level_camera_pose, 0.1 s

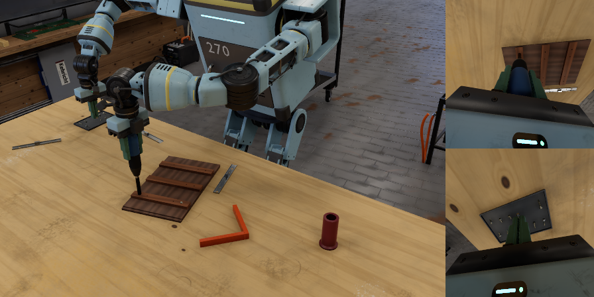R -531 800 1690, 0 100 0, -72 0 -69, 2. L -276 672 1163, 0 100 0, 63 0 78, 35. Base. Camera 836, -2 50 87, 100 3 0
R367700673500600500428500431002 L431668541500600500563500578035 B500500500

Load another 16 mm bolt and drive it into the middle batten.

R367700672500600500428500431000 L431669541500600500563500578000
